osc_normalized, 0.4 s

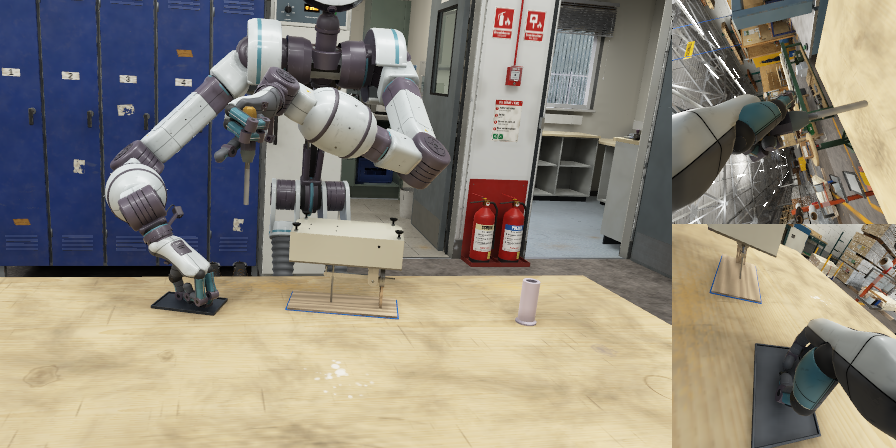R 644 -353 2, -9 9 -99, 68 73 0, 1, tips 24 43 133, 27 74 135, 9 55 93. L 821 -217 403, 87 35 -35, -40 91 -10, 0, tips 85 -117 98, 31 -43 85, 7 -45 74. Base. Camera 1963 -282 532, -95 18 -24, 17 98 6

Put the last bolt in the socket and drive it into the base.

[0.000, 0.003, -0.014, 0.000, 0.000, 0.000, 1.00, 0.004, 0.018, -0.002, 0.010, -0.020, -0.001, 0.000, 0.000, 0.000, 0.000, 0.000, 0.000, 0.000, 0.000, 0.000, 1.00, 0.000, 0.000, 0.000, 0.000, 0.000, 0.000, 0.000, 0.000, 0.000, 0.000, 0.000, 0.000]
